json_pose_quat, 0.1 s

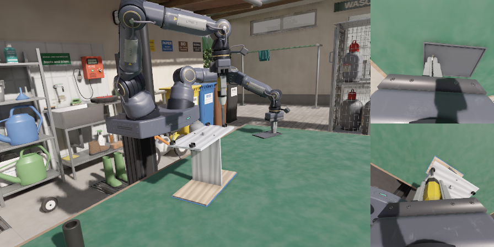R 466 -86 335, 0 0 -100, 65 -76 0, 33. L 460 545 15, -4 1 -100, -43 -90 1, 2. Base. Camera 929 -908 436, -61 76 -23, 79 61 -7
{"right": {"position": [0.466, -0.086, 0.335], "rotation": [0.001, 0.938, 0.347, 0.000], "gripper": 0.033}, "left": {"position": [0.460, 0.545, 0.015], "rotation": [0.002, -0.975, 0.223, 0.019], "gripper": 0.002}, "base": [0.000, 0.000, 0.000]}

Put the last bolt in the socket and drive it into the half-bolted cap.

{"right": {"position": [0.467, -0.086, 0.342], "rotation": [0.001, 0.938, 0.347, 0.001], "gripper": 0.000}, "left": {"position": [0.461, 0.544, 0.028], "gripper": 0.000}}
